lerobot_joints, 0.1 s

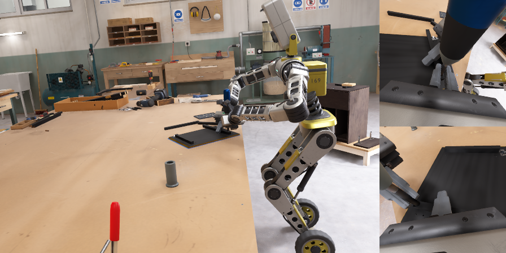R joints 72 19 -101 101 -148 30 47, 435 131 23, 36 73 -58, 90 -44 1, 0. L joints 17 70 -38 120 -70 36 -56, 381 154 56, 28 -82 -50, -94 -33 1, 10. Torso joints 312. Base. Camera 317 1846 521, 15 -95 -26, -99 -13 -8
{"right_j1.pos": 72.0, "right_j2.pos": 18.5, "right_j3.pos": -101.1, "right_j4.pos": 100.5, "right_j5.pos": -148.5, "right_j6.pos": 30.1, "right_j7.pos": 47.2, "right_grip.pos": 0, "left_j1.pos": 16.6, "left_j2.pos": 70.2, "left_j3.pos": -37.6, "left_j4.pos": 120.1, "left_j5.pos": -70.0, "left_j6.pos": 36.4, "left_j7.pos": -55.8, "left_grip.pos": 10, "t1.pos": 311.9, "forward.pos": 0.0, "left.pos": 0.0, "turn_left.pos": 0.0}

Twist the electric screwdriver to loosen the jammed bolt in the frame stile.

{"right_j1.pos": 71.9, "right_j2.pos": 17.5, "right_j3.pos": -103.0, "right_j4.pos": 98.6, "right_j5.pos": -146.7, "right_j6.pos": 30.6, "right_j7.pos": 46.7, "right_grip.pos": 0, "left_j1.pos": 15.9, "left_j2.pos": 75.5, "left_j3.pos": -42.0, "left_j4.pos": 127.6, "left_j5.pos": -91.2, "left_j6.pos": 22.5, "left_j7.pos": -29.6, "left_grip.pos": 0, "t1.pos": 310.7, "forward.pos": 0.0, "left.pos": 0.1, "turn_left.pos": 0.0}
